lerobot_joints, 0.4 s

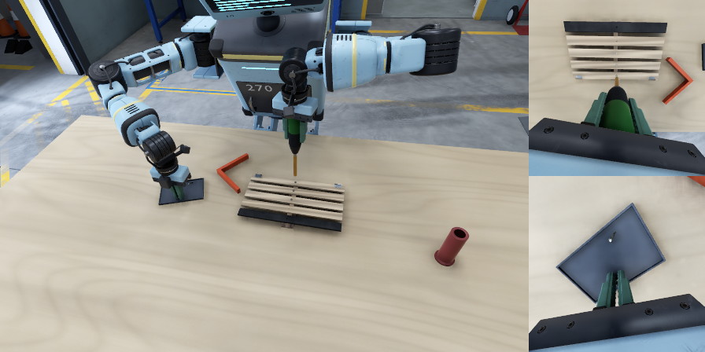R joints 122 49 -110 108 85 -72 62, 486 -253 15, 0 0 -100, 6 100 0, 6. L joints 147 36 -99 127 111 -83 75, 373 119 213, 1 0 -100, -23 -97 0, 37. Torso joints 355. Base. Camera 1078 236 767, -68 -21 -70, -23 97 -7
{"right_j1.pos": 122.3, "right_j2.pos": 49.5, "right_j3.pos": -110.1, "right_j4.pos": 107.9, "right_j5.pos": 85.2, "right_j6.pos": -71.8, "right_j7.pos": 62.3, "right_grip.pos": 6, "left_j1.pos": 146.7, "left_j2.pos": 36.0, "left_j3.pos": -98.8, "left_j4.pos": 126.8, "left_j5.pos": 110.6, "left_j6.pos": -83.3, "left_j7.pos": 74.7, "left_grip.pos": 33, "t1.pos": 354.9, "forward.pos": 0.0, "left.pos": 0.0, "turn_left.pos": 0.0}

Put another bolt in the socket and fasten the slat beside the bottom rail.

{"right_j1.pos": 122.4, "right_j2.pos": 50.0, "right_j3.pos": -110.1, "right_j4.pos": 108.9, "right_j5.pos": 84.9, "right_j6.pos": -71.9, "right_j7.pos": 62.8, "right_grip.pos": 0, "left_j1.pos": 146.8, "left_j2.pos": 36.0, "left_j3.pos": -98.7, "left_j4.pos": 126.7, "left_j5.pos": 110.8, "left_j6.pos": -83.4, "left_j7.pos": 74.7, "left_grip.pos": 0, "t1.pos": 355.0, "forward.pos": 0.1, "left.pos": 0.2, "turn_left.pos": 0.0}
